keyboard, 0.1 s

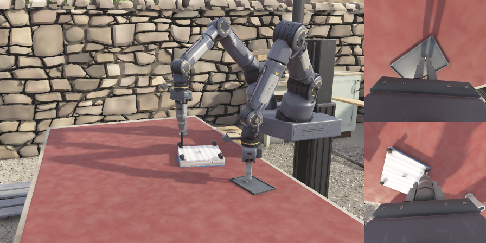R -10 350 1556, 0 100 0, -59 0 81, 36. L 239 504 1201, -1 100 1, 20 -1 98, 8. Base. Camera 531, 0 24 97, 100 2 0

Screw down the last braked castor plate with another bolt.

R> x36
